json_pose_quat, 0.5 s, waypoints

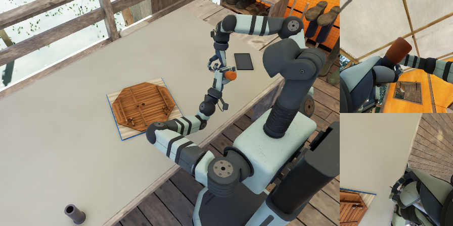R 474 -166 198, 25 69 -68, -66 -40 -64, 0, tips 15 33 90, 16 44 92, 6 37 59, -8 35 52. L 341 -166 295, -28 -93 25, -60 -3 -80, 0, tips 30 -53 86, 17 -31 58, 4 -30 57, -8 -29 51. Base. Camera -74 531 994, 48 -39 -79, -66 -75 -4
{"right": {"position": [0.474, -0.166, 0.198], "rotation": [0.399, -0.835, 0.378, 0.034], "gripper": 0.000, "thumb": [0.015, 0.033, 0.090], "index": [0.016, 0.044, 0.092], "middle": [0.006, 0.037, 0.059], "ring": [-0.008, 0.035, 0.052]}, "left": {"position": [0.341, -0.166, 0.295], "rotation": [0.341, 0.096, -0.606, 0.713], "gripper": 0.000, "thumb": [0.030, -0.053, 0.086], "index": [0.017, -0.031, 0.058], "middle": [0.004, -0.030, 0.057], "ring": [-0.008, -0.029, 0.051]}, "base": [0.000, 0.000, 0.000]}

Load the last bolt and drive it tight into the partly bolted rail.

{"right": {"position": [0.472, -0.165, 0.198], "rotation": [0.395, -0.837, 0.378, 0.031], "thumb": [0.015, 0.034, 0.089], "index": [0.016, 0.042, 0.090], "middle": [0.006, 0.037, 0.058]}, "left": {"rotation": [0.340, 0.096, -0.608, 0.711], "gripper": 0.001, "thumb": [0.028, -0.055, 0.085], "index": [0.018, -0.039, 0.047], "middle": [0.005, -0.039, 0.048], "ring": [-0.008, -0.038, 0.045]}, "base": [0.000, 0.000, 0.001]}
